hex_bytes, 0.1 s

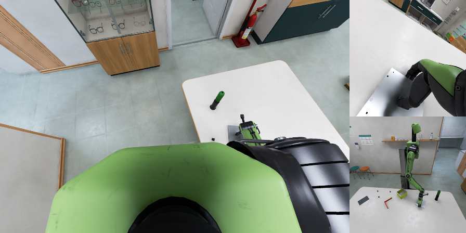R 469 866 199, -14 99 2, 99 14 -9, 58, tips 15 8 124, 24 81 125, 6 82 125, -10 44 56. Base. Head -4 69. Camera 1646, 0 93 36, 100 0 0

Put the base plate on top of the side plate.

8017F67EF8008008008C4800800800800800800800800800800800800800800800800800
